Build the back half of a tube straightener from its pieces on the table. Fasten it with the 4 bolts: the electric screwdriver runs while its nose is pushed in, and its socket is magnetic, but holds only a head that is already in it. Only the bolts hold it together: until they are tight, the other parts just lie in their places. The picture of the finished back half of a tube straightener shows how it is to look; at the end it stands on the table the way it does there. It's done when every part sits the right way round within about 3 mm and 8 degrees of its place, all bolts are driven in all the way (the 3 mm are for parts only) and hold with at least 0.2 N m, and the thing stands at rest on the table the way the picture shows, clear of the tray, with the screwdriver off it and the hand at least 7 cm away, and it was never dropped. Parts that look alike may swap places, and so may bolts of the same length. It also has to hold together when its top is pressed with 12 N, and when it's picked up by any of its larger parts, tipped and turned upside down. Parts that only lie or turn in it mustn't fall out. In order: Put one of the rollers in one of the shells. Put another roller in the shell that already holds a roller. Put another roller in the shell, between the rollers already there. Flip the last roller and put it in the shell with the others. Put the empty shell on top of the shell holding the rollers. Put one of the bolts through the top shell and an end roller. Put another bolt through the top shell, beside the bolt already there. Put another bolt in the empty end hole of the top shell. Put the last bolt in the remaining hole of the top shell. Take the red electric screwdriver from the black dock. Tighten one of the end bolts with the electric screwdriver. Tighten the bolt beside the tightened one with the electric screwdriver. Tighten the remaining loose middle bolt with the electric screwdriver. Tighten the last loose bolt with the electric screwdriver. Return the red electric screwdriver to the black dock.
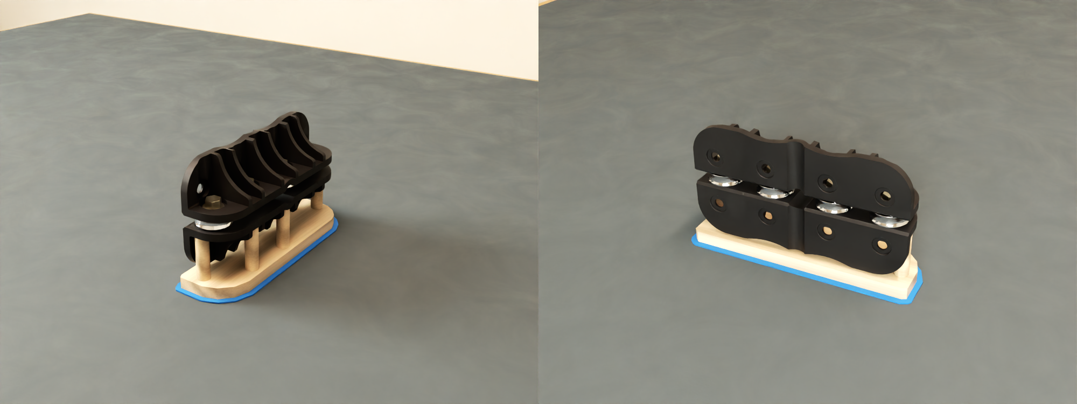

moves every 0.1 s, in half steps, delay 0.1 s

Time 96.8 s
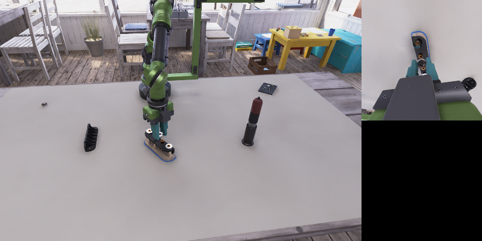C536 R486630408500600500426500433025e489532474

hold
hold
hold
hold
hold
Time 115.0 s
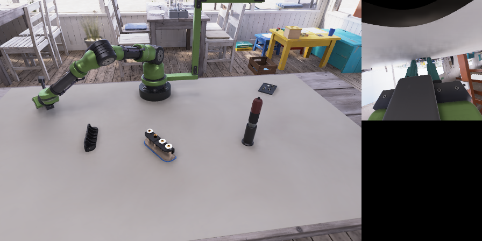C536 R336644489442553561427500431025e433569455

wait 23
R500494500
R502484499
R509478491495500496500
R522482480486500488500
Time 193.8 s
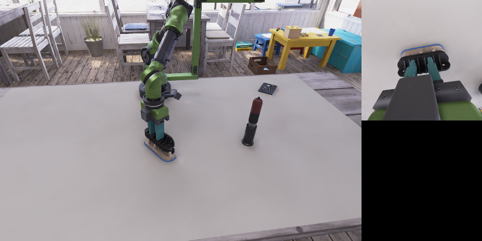C536 R482626410500600500433500574031e502536477

R518468515498492501500
R534482528497484502500
R550494541495476503503
R564502550493470505500e513474564
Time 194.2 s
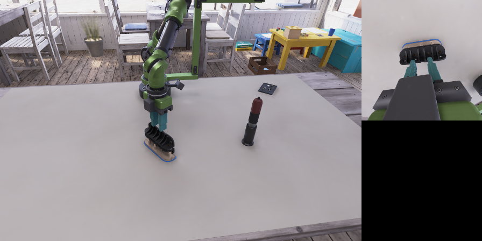C536 R487620414499600498426501568031e503531486

R575508555493468505500
R580512559492466506495e486470561
R582512562491464504500e463466552
R583510564492462503500e459470543
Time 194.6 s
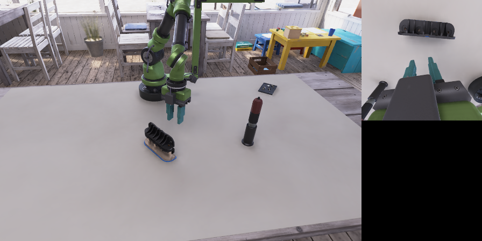C536 R503622426496600491412501548034e501524499

R582510565492464503505e465478534
R582506565492464503500e468482527
R582504565491464501500e472486522
R581504563491464501500e480490517
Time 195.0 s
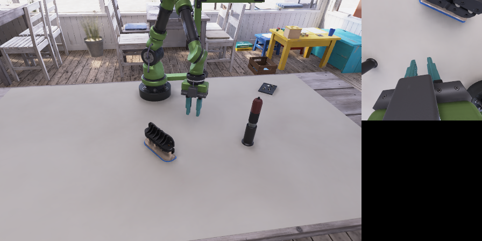C536 R519624438497599485403501526029e495521504

R582506562491464501500e491496511
R582508562490464500500e497498507
R583510567490464500500e502500503
R582510569492464499500
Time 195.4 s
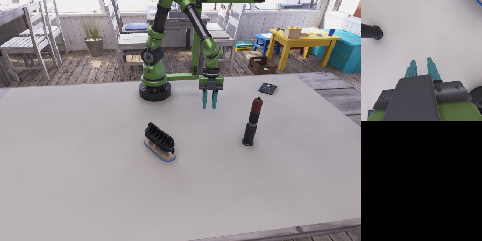C536 R538625454502597476400501496029e493520507

R583510567491464497500e513504498
R583510567491464497500e516506491
R582508562491464497500e521510488
R583508564492464496500e527512486
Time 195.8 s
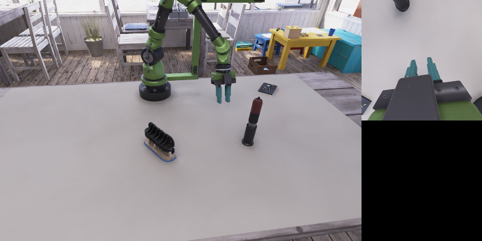C536 R554627466509595471404501473029e496521506

R585508563492464496500e532516483
R586510564492464496500e537520484
R587510566493464493500e540522484
R586510567493462493500e541526481
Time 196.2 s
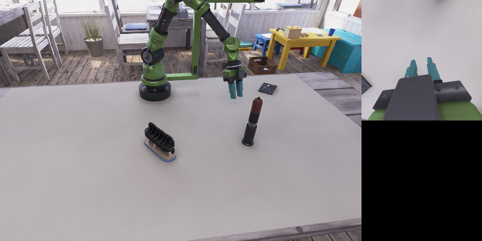C536 R574629482521593469416501445029e505526502

R585508565493462493500e542528483
R585506565494464492500e544532486
R584506568494464492500e546536485
R585508570494464492500e548544478
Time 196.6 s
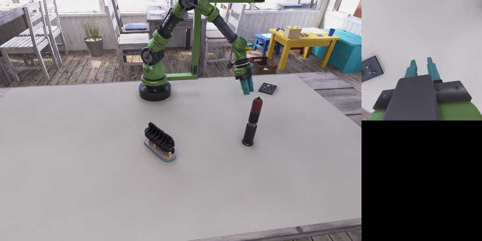C536 R590631494532590471432501427029e512530500

R587508569494464492500e550548480
R586506567495464489500e549550486
R584506568495462489500e547554487
R582508565496464491500e546558490
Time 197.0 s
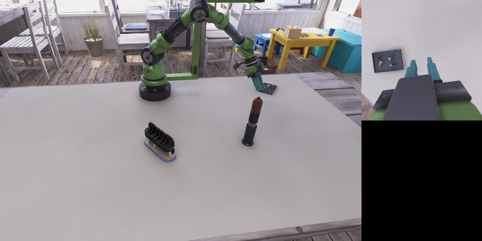C536 R609632509544587478453501411029e523541496

R579510564496466491500e546566490
R567514558497470492500e542564490
R554514545498476494500e534556496
R536516531498482494500e524544496
